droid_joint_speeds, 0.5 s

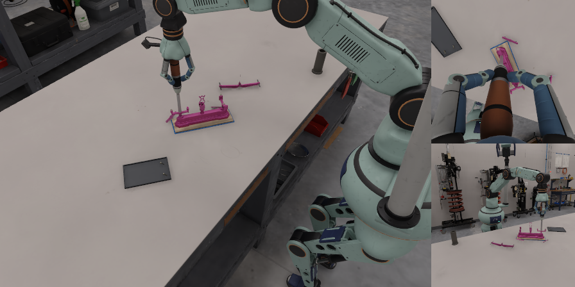R joints -13 46 51 -2 73 105, 627 151 210, 1 1 -100, -2 -100 -1, 22, tips 0 -25 144, 14 7 142, -14 7 142. Torso joints 253. Base. Camera -13 787 836, 42 -55 -73, -80 -60 -1

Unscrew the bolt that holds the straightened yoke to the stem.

[0.00, 0.06, -0.11, 0.02, 0.07, -1.71, 0.95, 0.000, 0.000, 0.000, 0.000, 0.000, 0.000, 0.000, 0.000, 0.000, 0.000, 0.000, 0.000, 0.000]
